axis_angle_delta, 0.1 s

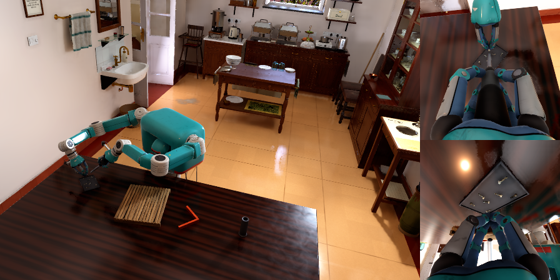R 539 -223 830, -24 45 -86, -92 19 35, 0, tips 0 -6 125, 6 0 125, 0 5 124, -5 0 123. L 471 -104 945, 32 -59 -74, -44 -79 43, 22, tips 0 19 122, 19 0 122, 0 -16 122, -17 0 122. Base. Camera 1261 1415 2069, -66 -57 -49, -69 72 8

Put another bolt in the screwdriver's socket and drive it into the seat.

right position: 0.0 0.0 0.0; gripper: 0.0; thumb: 0.0 1.5 -0.9; index: -2.1 0.0 -1.3; middle: 0.0 -1.8 -1.2; ring: 1.8 0.0 -1.2
left position: 0.6 -0.9 -0.6; rotation: 0.59 -0.55 -0.59 1.3; gripper: 0.7; thumb: 0.1 -2.3 -1.4; index: -3.4 0.4 -2.6; middle: 0.4 2.5 -1.6; ring: 2.8 0.4 -1.9
base: 0.0 0.0 0.0
